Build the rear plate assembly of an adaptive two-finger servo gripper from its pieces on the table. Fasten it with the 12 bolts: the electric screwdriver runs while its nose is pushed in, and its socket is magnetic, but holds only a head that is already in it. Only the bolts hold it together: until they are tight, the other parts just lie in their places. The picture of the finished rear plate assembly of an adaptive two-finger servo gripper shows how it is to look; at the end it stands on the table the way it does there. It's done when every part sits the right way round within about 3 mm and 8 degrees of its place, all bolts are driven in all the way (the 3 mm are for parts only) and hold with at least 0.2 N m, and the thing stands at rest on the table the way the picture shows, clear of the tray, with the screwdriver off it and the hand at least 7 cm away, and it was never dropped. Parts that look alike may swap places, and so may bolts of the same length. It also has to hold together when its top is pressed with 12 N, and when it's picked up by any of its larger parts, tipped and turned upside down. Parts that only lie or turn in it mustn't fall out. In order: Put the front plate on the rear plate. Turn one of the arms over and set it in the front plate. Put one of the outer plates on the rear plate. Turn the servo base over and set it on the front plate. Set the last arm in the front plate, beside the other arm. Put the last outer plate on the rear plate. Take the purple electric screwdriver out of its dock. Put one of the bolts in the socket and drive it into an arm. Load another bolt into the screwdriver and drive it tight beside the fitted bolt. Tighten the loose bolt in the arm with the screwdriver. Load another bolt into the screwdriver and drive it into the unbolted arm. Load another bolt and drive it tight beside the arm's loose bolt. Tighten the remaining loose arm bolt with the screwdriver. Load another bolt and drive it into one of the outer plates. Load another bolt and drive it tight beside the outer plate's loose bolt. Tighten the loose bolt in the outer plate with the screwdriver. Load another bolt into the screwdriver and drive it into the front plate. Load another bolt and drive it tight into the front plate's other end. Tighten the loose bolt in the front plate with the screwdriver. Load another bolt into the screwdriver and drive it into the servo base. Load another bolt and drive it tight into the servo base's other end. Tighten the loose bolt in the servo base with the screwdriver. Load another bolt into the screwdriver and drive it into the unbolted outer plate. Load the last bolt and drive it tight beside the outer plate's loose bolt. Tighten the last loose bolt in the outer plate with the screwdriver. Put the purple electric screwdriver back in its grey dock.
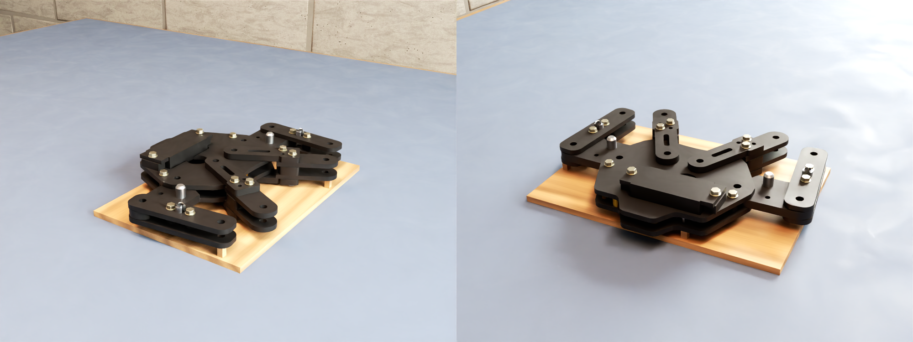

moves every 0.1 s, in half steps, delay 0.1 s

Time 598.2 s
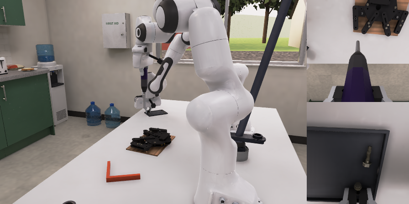C515 R487635667500600500410500456003e563503636 L485549570498600501466500406034e528482458

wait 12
R500498500500500500490
R500488500
R500474500
R498452501
R499432503
R502422490495504503500
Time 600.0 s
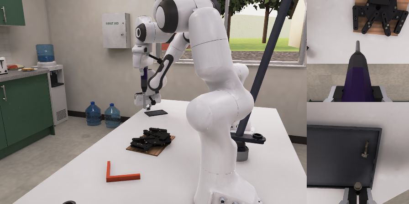C515 R487628668500600500410500456003e566499634 L485549570498600501466500406034e528482458

R503422471484508504500
R503438455476514506500
R504460444470518507500e538478500
R506480440465518507500
R507488442465518507500
